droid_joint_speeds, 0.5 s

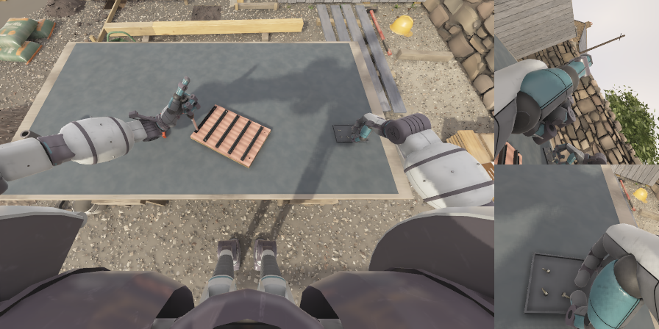R joints 4 52 -3 106 37 -56 42, 559 -486 22, -2 19 -98, 94 -34 -8, 0, tips 24 44 133, 27 73 135, 9 55 92. L joints 60 58 -88 89 26 61 128, 558 168 216, -36 -88 30, -93 35 -8, 0, tips 86 -117 98, 32 -47 84, 7 -42 72. Torso joints 534. Base. Head 0 68. Camera 129 0 725, 38 0 -93, 0 -100 0

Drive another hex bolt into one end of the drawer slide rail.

[0.00, 0.00, 0.00, 0.00, 0.00, 0.00, 0.00, 1.00, 0.000, 0.000, 0.000, 0.000, 0.000, 0.000, 0.000, 0.000, 0.000, 0.00, 0.00, 0.00, 0.02, 0.01, -0.01, 0.00, 1.00, 0.000, 0.000, 0.000, 0.000, 0.000, 0.000, 0.000, 0.000, 0.000, 0.000, 0.000, 0.000, 0.000, 0.00, 0.00]
